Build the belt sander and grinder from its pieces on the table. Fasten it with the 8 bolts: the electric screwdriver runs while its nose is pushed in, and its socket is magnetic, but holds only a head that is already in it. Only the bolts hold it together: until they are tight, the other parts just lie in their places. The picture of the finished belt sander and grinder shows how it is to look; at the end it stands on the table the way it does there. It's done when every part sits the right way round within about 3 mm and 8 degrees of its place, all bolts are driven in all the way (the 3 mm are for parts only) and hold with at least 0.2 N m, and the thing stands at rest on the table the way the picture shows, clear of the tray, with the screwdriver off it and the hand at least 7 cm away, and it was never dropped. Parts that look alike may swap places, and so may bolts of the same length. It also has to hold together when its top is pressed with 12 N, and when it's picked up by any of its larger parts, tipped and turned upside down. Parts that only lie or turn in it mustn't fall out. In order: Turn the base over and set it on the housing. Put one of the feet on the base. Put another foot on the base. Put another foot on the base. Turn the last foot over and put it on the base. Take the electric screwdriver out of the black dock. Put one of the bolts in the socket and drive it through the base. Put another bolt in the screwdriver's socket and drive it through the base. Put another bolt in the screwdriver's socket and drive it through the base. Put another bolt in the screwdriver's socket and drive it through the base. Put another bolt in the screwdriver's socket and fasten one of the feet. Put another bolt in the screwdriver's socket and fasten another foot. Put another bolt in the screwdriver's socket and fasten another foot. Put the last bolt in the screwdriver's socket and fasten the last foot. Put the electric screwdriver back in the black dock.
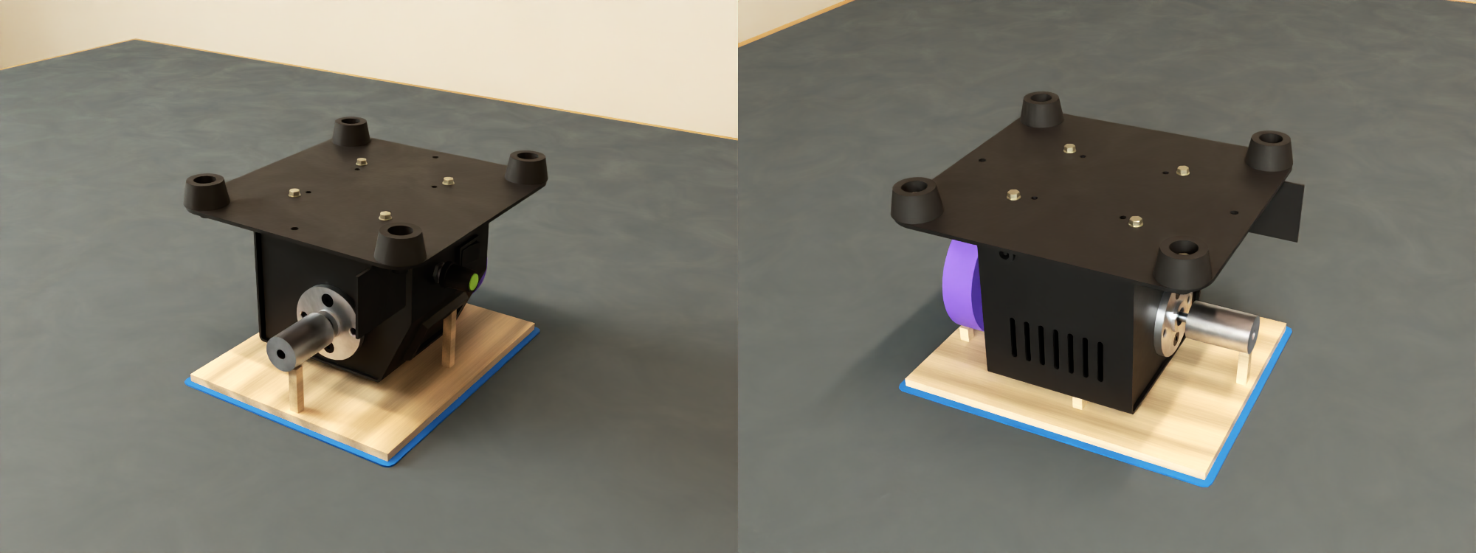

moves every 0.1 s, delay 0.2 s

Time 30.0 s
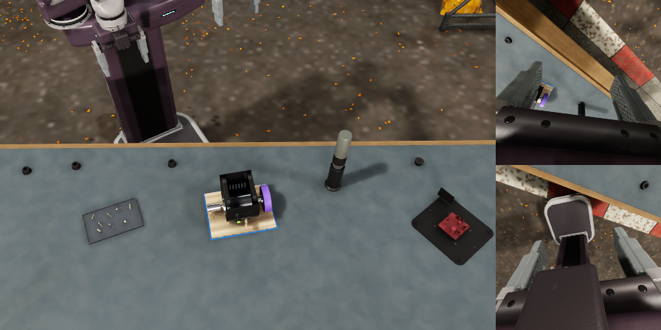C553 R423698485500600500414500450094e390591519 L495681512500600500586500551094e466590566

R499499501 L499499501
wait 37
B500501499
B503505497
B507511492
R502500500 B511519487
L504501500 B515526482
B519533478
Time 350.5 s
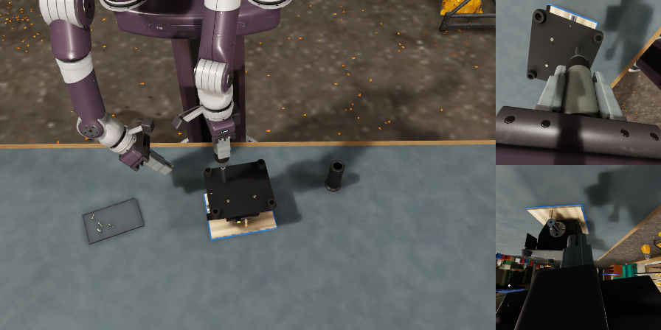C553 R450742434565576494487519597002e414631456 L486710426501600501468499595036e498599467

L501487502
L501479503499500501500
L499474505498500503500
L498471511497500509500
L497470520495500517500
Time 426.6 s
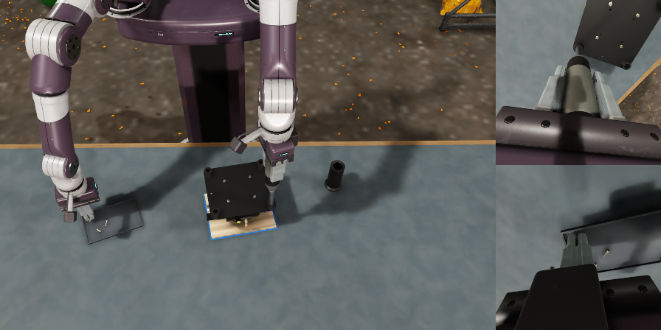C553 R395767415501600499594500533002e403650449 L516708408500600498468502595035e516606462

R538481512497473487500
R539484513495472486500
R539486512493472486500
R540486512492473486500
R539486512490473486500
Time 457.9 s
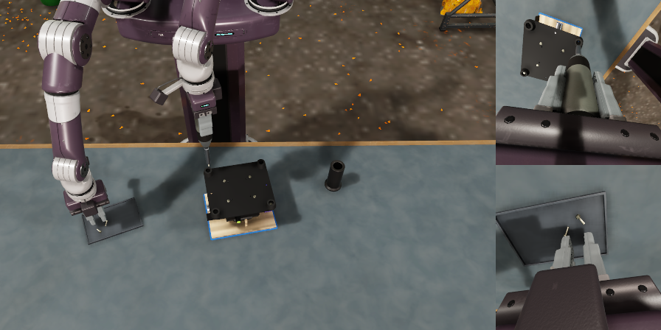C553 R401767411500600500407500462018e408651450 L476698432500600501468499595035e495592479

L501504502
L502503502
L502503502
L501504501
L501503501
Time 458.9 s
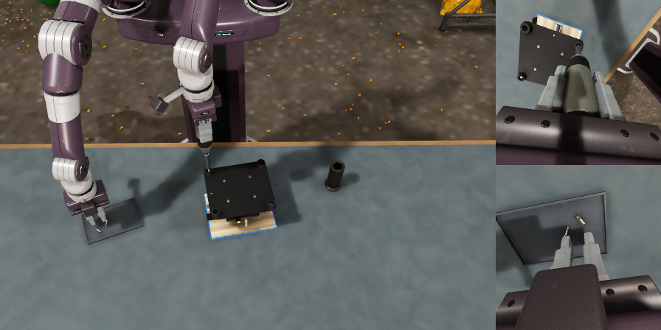C553 R401767411500600500407500462018e408651450 L476703432500600501468499595035e494595476

L501500501
L501500501
L501501501
hold
L501498501
hold
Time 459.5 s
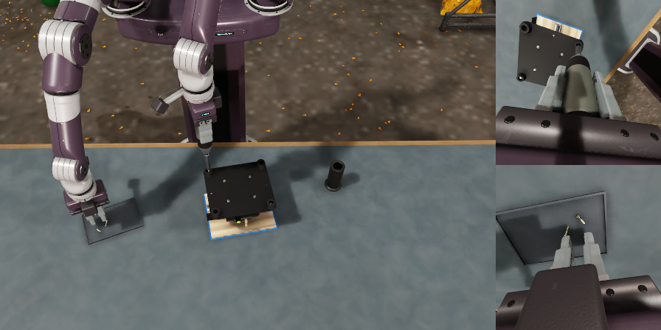C553 R401767411500600500407500462018e408651450 L476704432500600501468499595035e494596476

hold
hold
hold
hold
hold
hold
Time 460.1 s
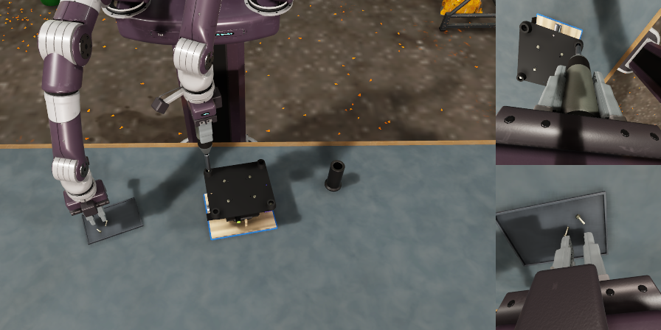C553 R401767411500600500407500462018e408651450 L476704432500600501468499595035e494595476

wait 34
L501498501
L500497501
L500497500
L499497500
L500499501
L501500501
L501501501
L501500501
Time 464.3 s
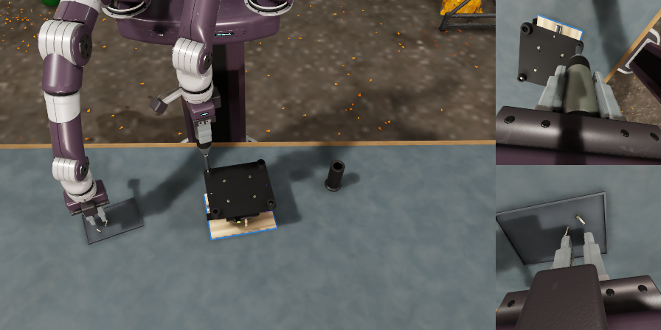C553 R401767411500600500407500462018e408651450 L475704432500600501468499595035e494596476

L501500501
hold
L501499502
hold
L501499502
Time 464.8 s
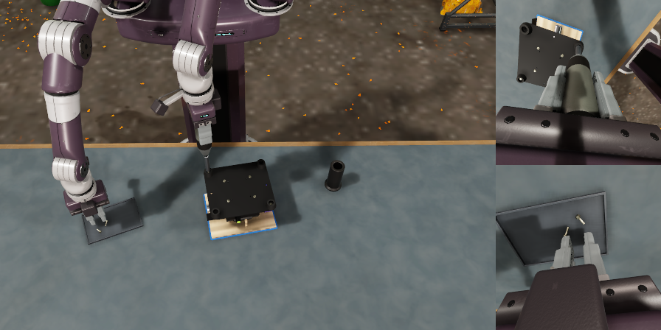C553 R401767411500600500407500462018e408651450 L475705432500600501468499595035e494596475

L501500502
L501501502
L501501502
hold
hold
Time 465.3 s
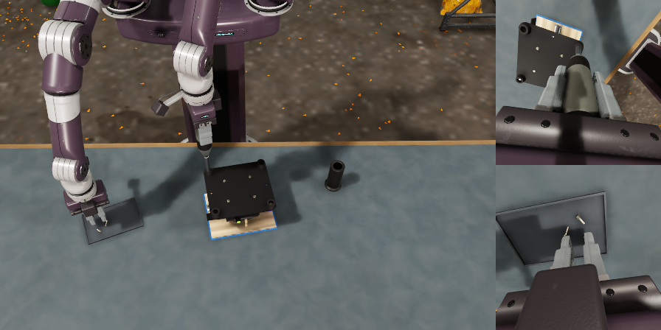C553 R401767411500600500407500462018e408651450 L476706432500600501468499595035e493596475

hold
hold
hold
hold
hold
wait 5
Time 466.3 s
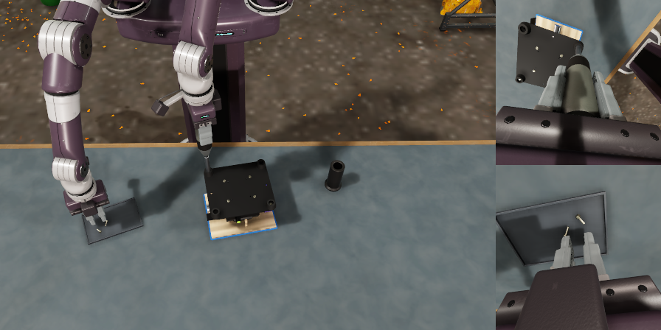C553 R401767411500600500407500462018e408651450 L476706432500600501468499595035e493596475

hold
hold
hold
hold
hold
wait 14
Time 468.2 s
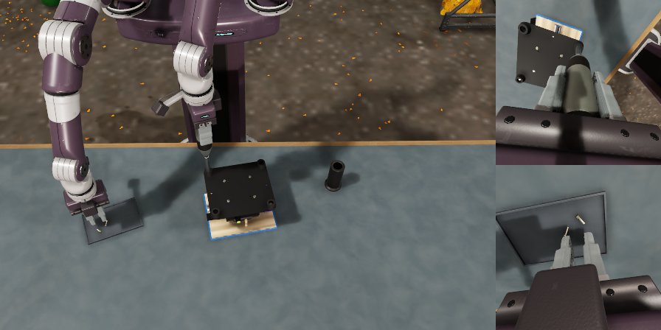C553 R401767411500600500407500462018e408651450 L476706432500600501468499595035e493596475

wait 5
L501500501
L501501501
L501502501
L501502501
hold
L501502501
hold
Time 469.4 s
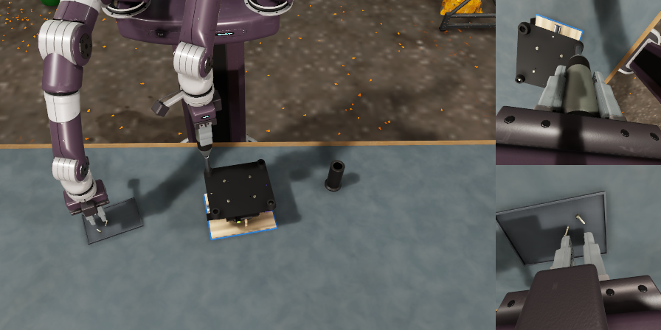C553 R401767411500600500407500462018e408651450 L476706432500600501468499595035e493597475

L501502501
hold
L501502501
hold
L501502501
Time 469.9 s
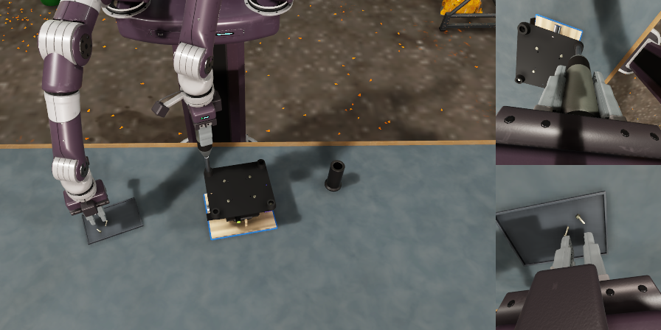C553 R401767411500600500407500462018e408651450 L476706432500600501468499595035e493597474

hold
L501503501
hold
hold
hold
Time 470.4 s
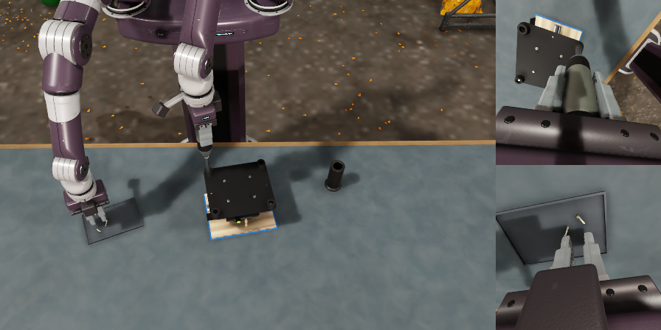C553 R401767411500600500407500462018e408651450 L476707432500600501468499595035e493597474

hold
hold
hold
hold
hold
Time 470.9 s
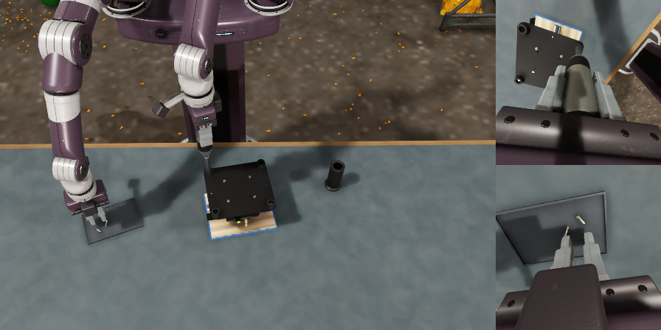C553 R401767411500600500407500462018e408651450 L476707432500600501468499595035e493597474

L501502501
hold
L501503501
hold
hold
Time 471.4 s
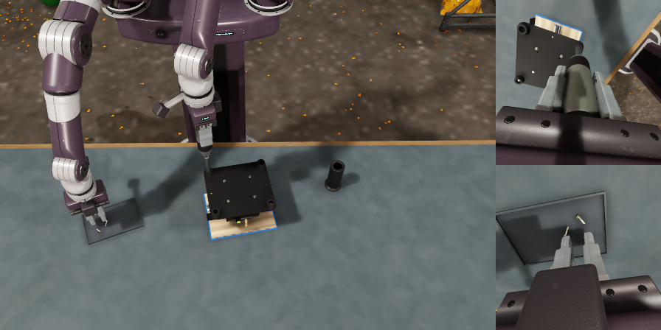C553 R401767411500600500407500462018e408651450 L476707432500600501468499595035e493597474

hold
hold
hold
hold
L501503501
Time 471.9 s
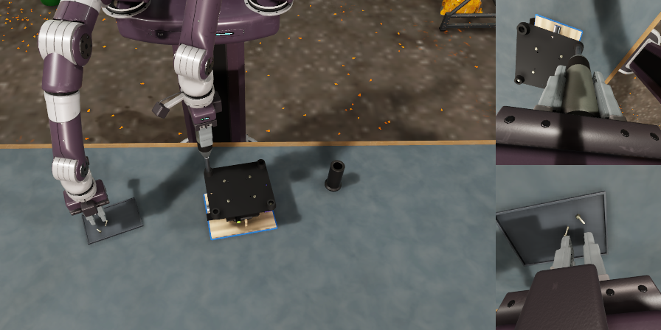C553 R401767411500600500407500462018e408651450 L476707432500600501468499595035e493597474

hold
hold
hold
hold
hold
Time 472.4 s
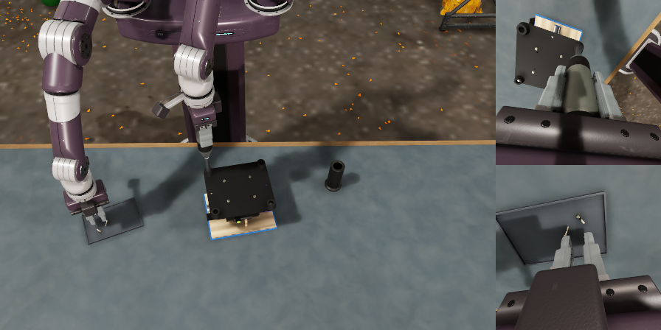C553 R401767411500600500407500462018e408651450 L476707432500600501468499595035e493598474

hold
L501503501
hold
hold
hold
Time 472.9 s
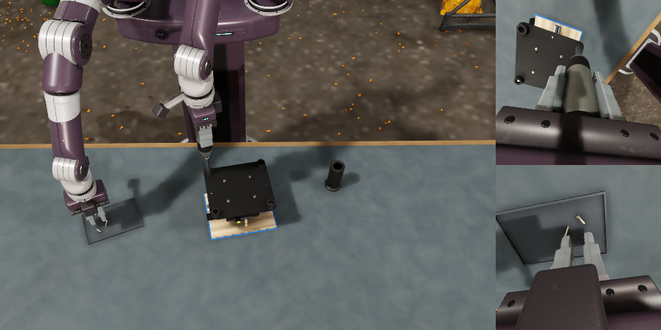C553 R401767411500600500407500462018e408651450 L476707432500600501468499595035e493598474

hold
hold
hold
L501503501
hold
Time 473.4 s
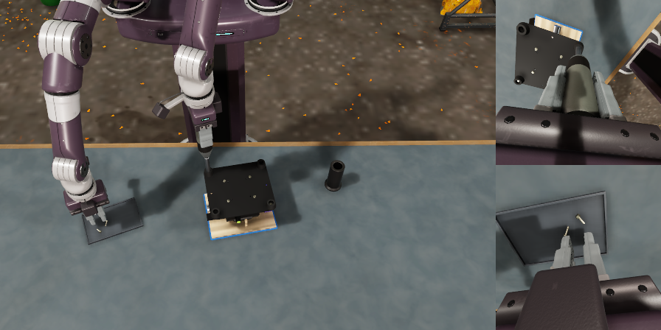C553 R401767411500600500407500462018e408651450 L476708432500600501468499595035e493598474

hold
hold
hold
hold
hold
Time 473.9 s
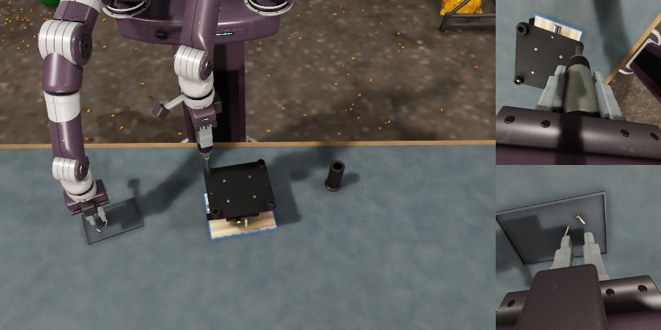C553 R401767411500600500407500462018e408651450 L476708432500600501468499595035e493598474

hold
hold
hold
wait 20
R501498500500504500494 L501500501
R500498500500511500500 L501495502
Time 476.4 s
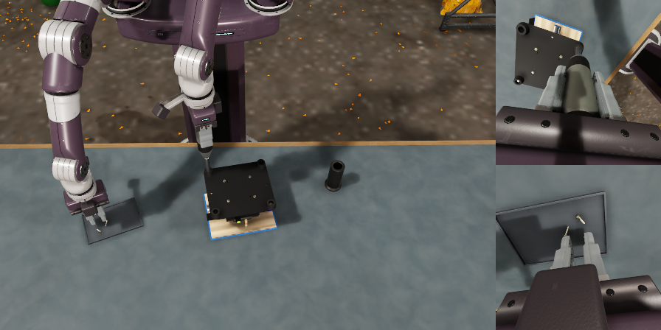C553 R401767411500600500407500462018e408651450 L476708432500600501468499595035e493598474

R500497500500519500500 L501490502
R500495500500526500500 L500486501
R500494500500531500500 L502481502500500502500
R500495500500532500500 L506481505498500505500
R500495500500532500500 L511484509497500510500
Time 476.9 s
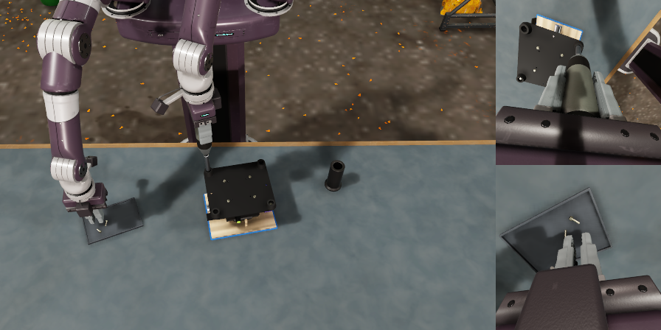C553 R401765411501600500400501494012e408650450 L476703432500600501468499595035e494596476

R500495499500532500500 L517490515495500516500
R501496499500532501500 L522495518494500521500
R501496499500531501500 L525497519493500522500
R501495499500531500500 L524501516493500521500
R500495499499532500500 L518506513493500520500
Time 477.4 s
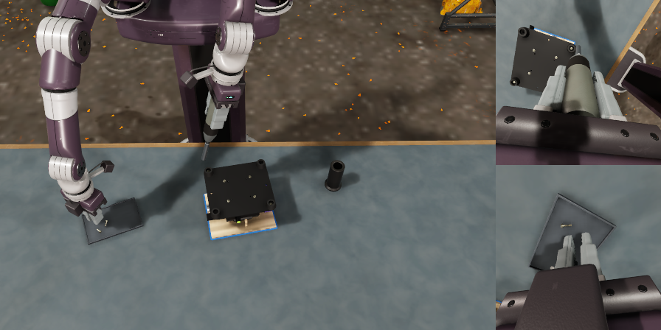C553 R401763410500600500415500553012e408649450 L483698439472596492468498595035e505587483

R499495499499533500500 L511511510494500518500
R499495499500532500500 L507514507495500515500
R500496499500532500500 L505514505495500513500
R500496499500532500500 L504514504496500511500
R500496499500532500500 L503510504497500509500
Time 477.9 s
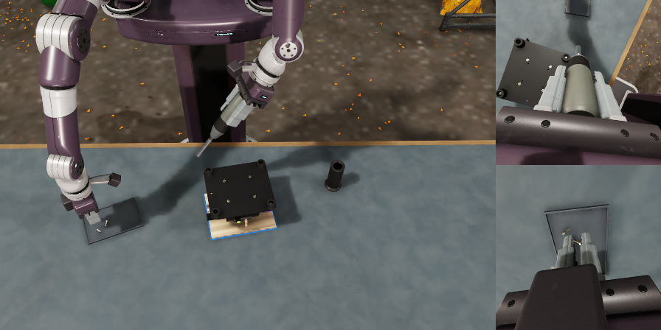C553 R400761409500600500461500592012e408648450 L490704444441579481468499595035e521592479

R500495499500533500500 L502506504498500507500
R500495500500533500500 L501504503498500504500
R499495500500532500500 L501501502499500502500
R499496499500531500500
R499496499499529500500
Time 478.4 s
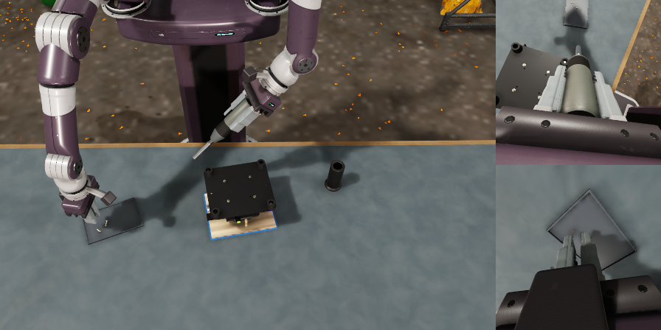C553 R400759408500600500522500597012e408647450 L491708445432569478468499595035e528600472

R500497499499525500500
R500499499500517500500
R500504499500510500500
R500512500
R501517501
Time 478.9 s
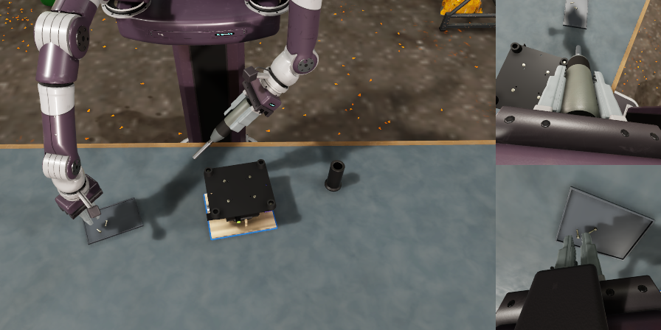C553 R400758407500600500562500578012e408646450 L491708445431569478468499595035e528601472

R501517501
R500512501
hold
R500500501
hold
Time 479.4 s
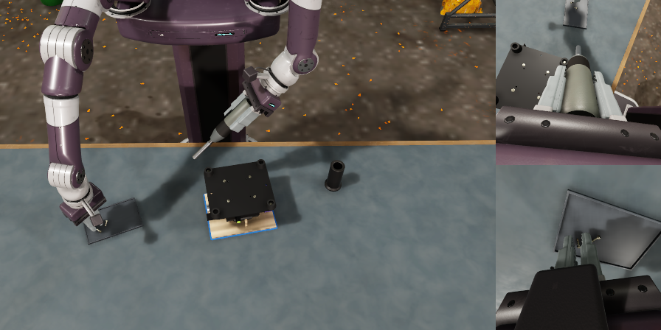C553 R400766407500600500564500577012e408654450 L491708445432569478468499595035e528601472

hold
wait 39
R500500501500500500497
R499504500500501500506
R498509500
R499510501500501500500
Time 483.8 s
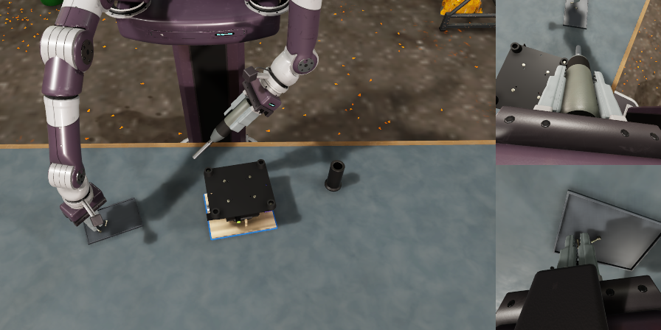C553 R400767406500600500564500577007e408655450 L491708445432569478468499595035e528601472

R500507501
hold
R500500501499500500493
hold
R500500501500500500500
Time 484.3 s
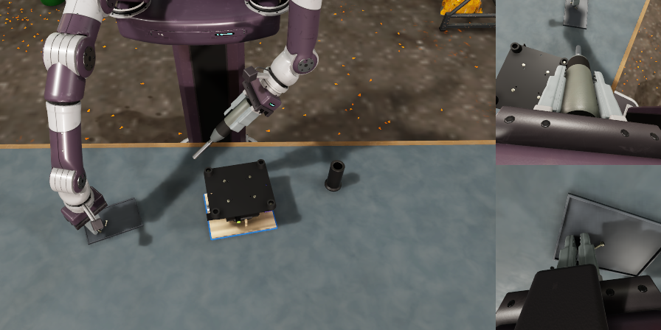C553 R400771406500600500565500576008e407659450 L491708445432569478468499595035e528601472

hold
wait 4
R500498501
R500489501
R504479503500498499500
R516475510499492494500
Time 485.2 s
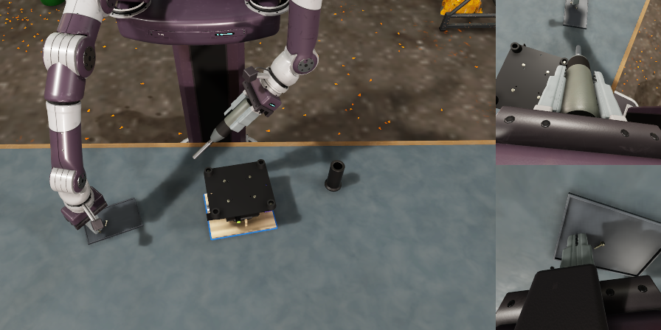C553 R400771406500600500565500576002e407659450 L491708445431569478468499595035e528601472

R529476516498485488500
R538479521497481485500
R541481523496480484500
R542482522494479483500
R543483522493479483500
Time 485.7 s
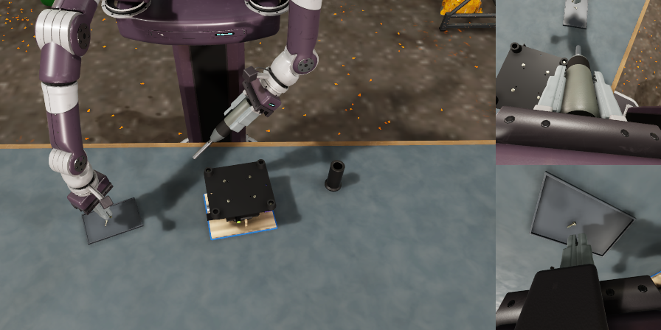C553 R411759412514599497549495587002e409644451 L491708445431569478468499595035e528601472

R543482523492480483500
R542481524491481483500 L499499501
R541481522490481484500 L493501501
R539482520489482485500 L487504501
R533485518490485486500 L484505500
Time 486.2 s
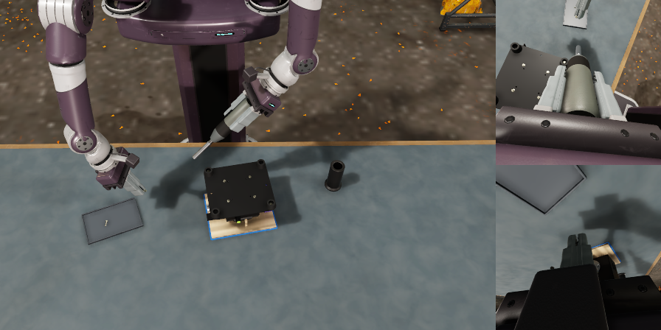C553 R433750424543590495512500599002e412635457 L491709445431569478468499595035e528601472

R526488516492488488500 L484504500
R519491512494492492500 L487502501
R513493509495495494500 L492501501
R507496505497497497500 L497499501
R502498502499499499500
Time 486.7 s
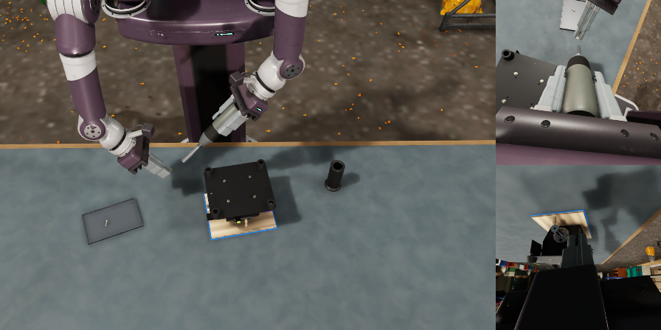C553 R449743432563578494489517598002e415634462 L483712444432570478468499595035e522603470

hold
R500499501
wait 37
L498499500
L492502497
L489504496
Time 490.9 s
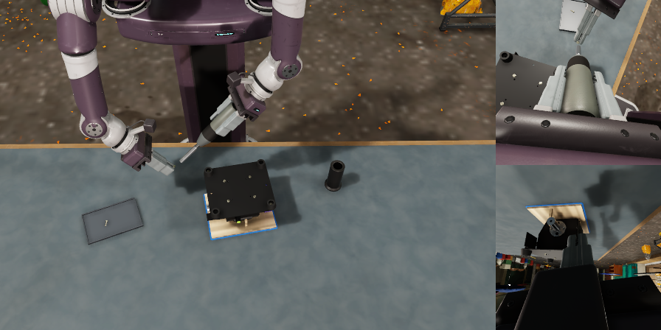C553 R451742433565576494487519597002e415634462 L482712444432569478468499595035e521604469

L491503498
R500498501 L494502499
L496502500
L497503501
L496504500
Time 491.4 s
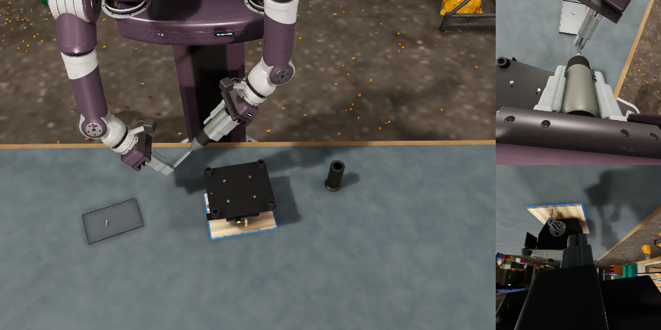C553 R451742433565576494487519597002e415634463 L478714442431569478468499595035e518606468

L495503500
L496502500
hold
L499499501
L501497501
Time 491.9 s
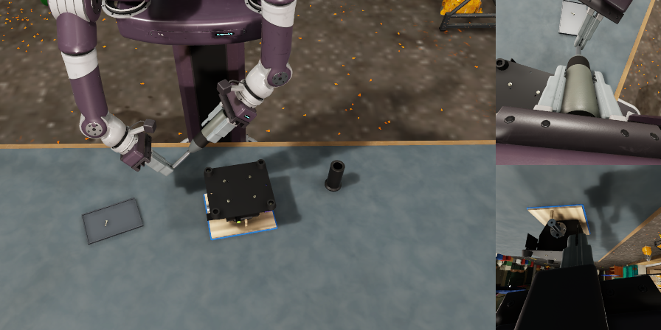C553 R450742433564576493487519597002e415634463 L477715442432569478468499595035e517607467

L501497501
L500498501
L500498501
hold
hold
hold
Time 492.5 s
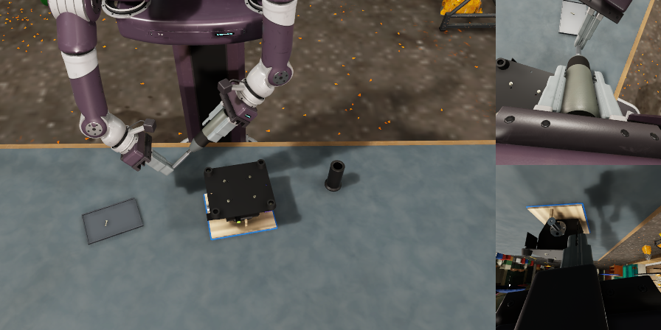C553 R451742433565576494487519597001e415633463 L477715442432570478468499595035e517606467

hold
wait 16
R501500501500500500517
hold
R500499501
hold
